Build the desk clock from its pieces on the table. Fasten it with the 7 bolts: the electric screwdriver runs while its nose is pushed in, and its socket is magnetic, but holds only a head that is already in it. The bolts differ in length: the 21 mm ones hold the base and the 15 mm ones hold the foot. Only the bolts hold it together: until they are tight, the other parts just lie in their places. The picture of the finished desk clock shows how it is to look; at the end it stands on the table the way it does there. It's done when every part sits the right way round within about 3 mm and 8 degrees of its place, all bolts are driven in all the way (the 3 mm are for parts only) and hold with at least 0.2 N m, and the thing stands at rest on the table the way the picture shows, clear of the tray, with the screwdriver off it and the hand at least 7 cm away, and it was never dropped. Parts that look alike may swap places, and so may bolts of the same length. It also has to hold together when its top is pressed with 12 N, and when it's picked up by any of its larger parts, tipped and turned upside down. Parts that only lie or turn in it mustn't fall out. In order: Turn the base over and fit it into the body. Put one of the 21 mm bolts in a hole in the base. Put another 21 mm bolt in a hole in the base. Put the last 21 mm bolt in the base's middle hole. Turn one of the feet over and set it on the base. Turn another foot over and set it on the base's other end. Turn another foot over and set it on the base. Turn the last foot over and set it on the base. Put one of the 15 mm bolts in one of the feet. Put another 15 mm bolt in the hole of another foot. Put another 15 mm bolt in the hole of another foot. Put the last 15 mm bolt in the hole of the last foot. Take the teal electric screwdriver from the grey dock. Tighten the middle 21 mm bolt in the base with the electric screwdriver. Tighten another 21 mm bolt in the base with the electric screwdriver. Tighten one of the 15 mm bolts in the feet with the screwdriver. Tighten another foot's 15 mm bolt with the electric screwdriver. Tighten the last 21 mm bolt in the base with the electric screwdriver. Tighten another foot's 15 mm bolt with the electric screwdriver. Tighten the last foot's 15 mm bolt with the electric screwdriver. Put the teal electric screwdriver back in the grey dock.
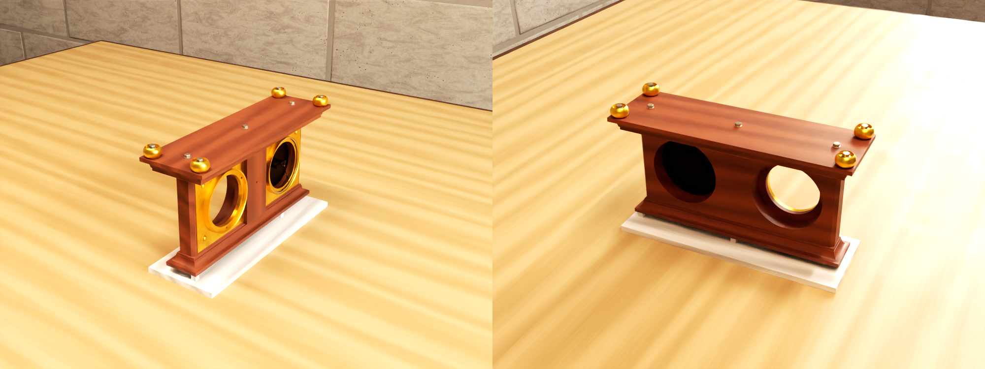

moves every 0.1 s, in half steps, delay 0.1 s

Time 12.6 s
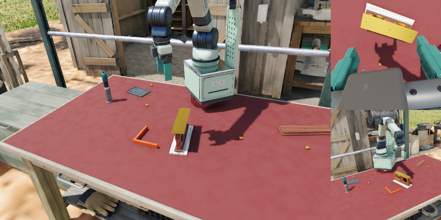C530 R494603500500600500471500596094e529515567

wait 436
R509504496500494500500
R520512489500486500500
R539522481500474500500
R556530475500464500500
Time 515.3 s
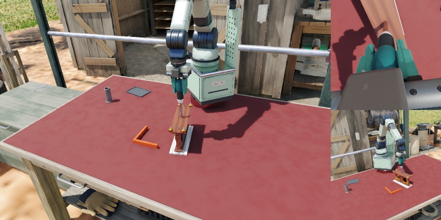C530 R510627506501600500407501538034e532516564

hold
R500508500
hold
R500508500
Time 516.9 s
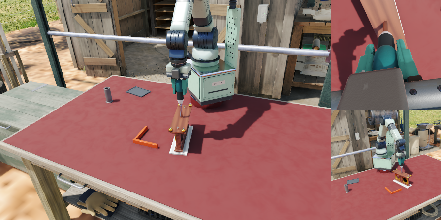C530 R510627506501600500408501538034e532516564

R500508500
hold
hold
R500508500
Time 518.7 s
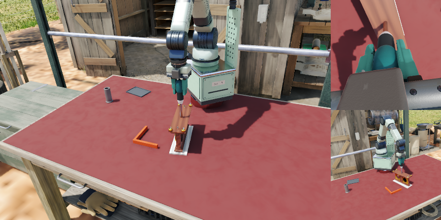C530 R510628506501600500407501538034e532516564

hold
hold
R500510500
R500490500
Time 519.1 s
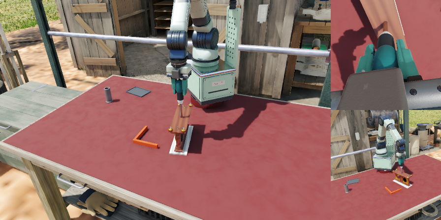C530 R510628506501600500407501538034e527517565

R500450500
R500434500
R500452500
hold
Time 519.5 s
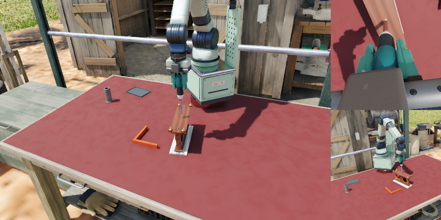C530 R510619506501600500408501538034e530514570

R500498500
hold
hold
hold
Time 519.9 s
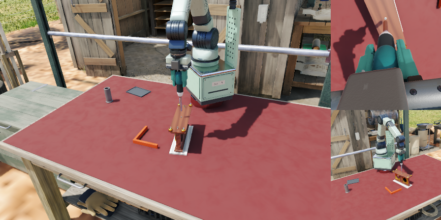C530 R510618506501600500408501538034e530514570

hold
hold
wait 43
R499498496
R496500484
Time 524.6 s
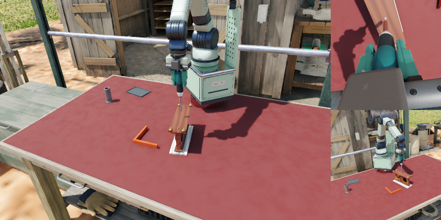C530 R510618506501600500408501538034e530514570

R492500467
R487500444
R482502424
R480504416
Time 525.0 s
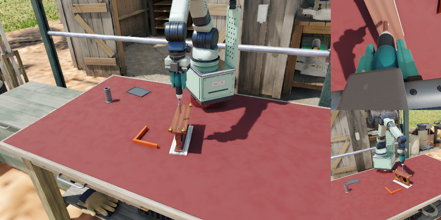C530 R508618499501600500408501538034e528516566

R483504426
R488502441
R493500463
R498500482
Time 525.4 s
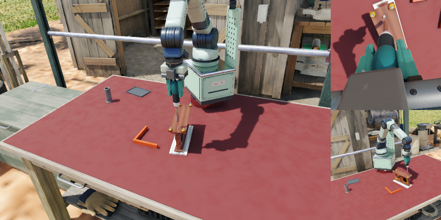C530 R505619484501600500408501538034e524525554

hold
R500498500
hold
hold
hold
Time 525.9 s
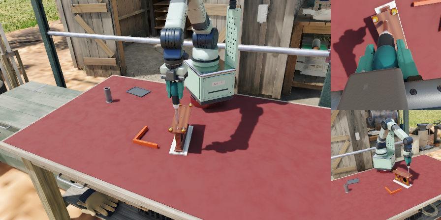C530 R504619482501600500407501538034e524526553

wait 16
R500500500
R500506502
R501512504
R501518506
R501518506
R501514504
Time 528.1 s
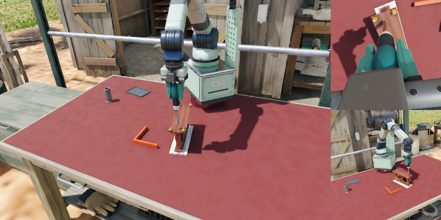C530 R505622482501600500407501538034e523526553

R500508502
hold
hold
hold
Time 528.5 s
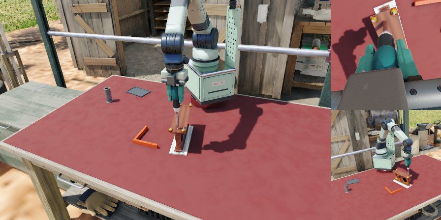C530 R505624483501600500407501538034e523527552

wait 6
R498502500
R499506502
R499508502
R500506500
R500508500
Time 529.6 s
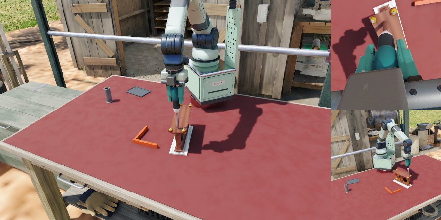C530 R505625483501600500407501538034e523527552

hold
R500508500
hold
R500508500
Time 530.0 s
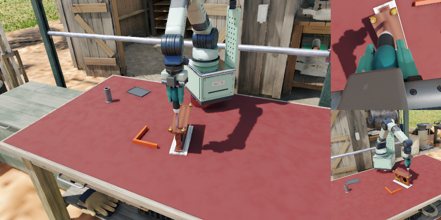C530 R505625483501600500407501538034e523527552

hold
R500510500
hold
hold
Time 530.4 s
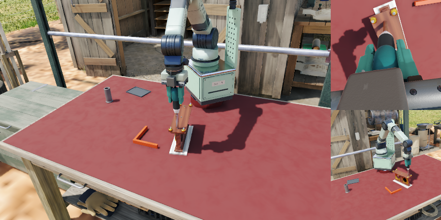C530 R505626483501600500407501538034e523527552

hold
R500510500
hold
hold
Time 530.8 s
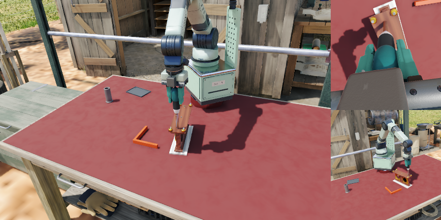C530 R505626483501600500407501538034e523527552

hold
hold
R500510502
hold
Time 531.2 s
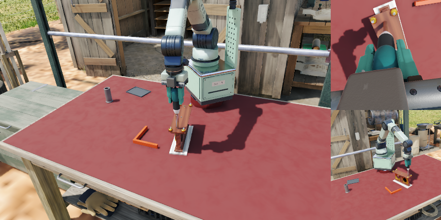C530 R505626483501600500407501538034e523527551

hold
hold
R500510500
hold
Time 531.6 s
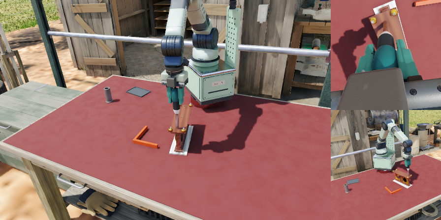C530 R505626483501600500407501538034e523527552

hold
hold
hold
R500510500
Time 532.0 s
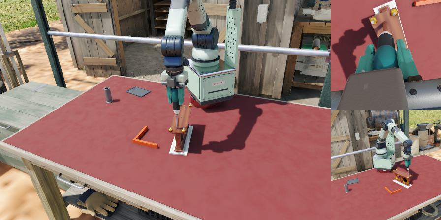C530 R505627483501600500407501538034e523527551

hold
hold
R500510502
hold
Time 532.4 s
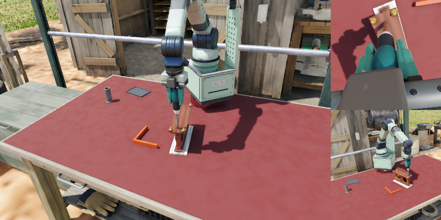C530 R505627483501600500407501538034e522528551

hold
R498510500
hold
hold
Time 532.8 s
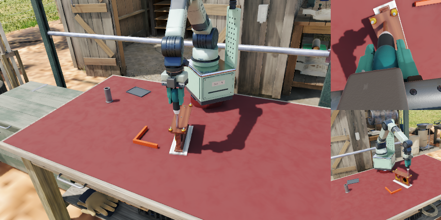C530 R505627483501600500407501538034e522528551

hold
R500510500
hold
hold
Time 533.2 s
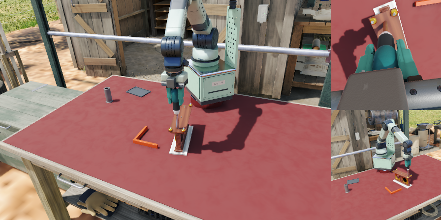C530 R504627483501600500407501538034e522528551

hold
R500510502
hold
hold
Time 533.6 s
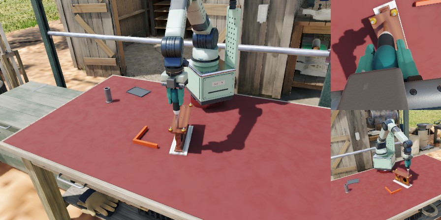C530 R505627483501600500407501538034e522528551

R500510500
hold
hold
hold
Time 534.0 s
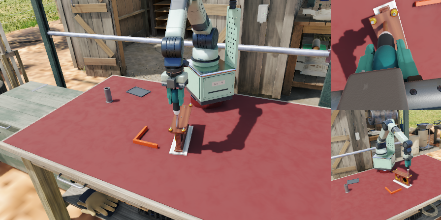C530 R505627483501600500407501538034e522528551

hold
R500510500
hold
hold
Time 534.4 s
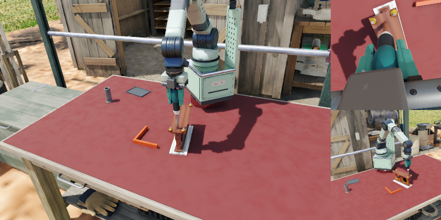C530 R505628483501600500407501538034e522528551

R500510502
hold
R498510500
hold
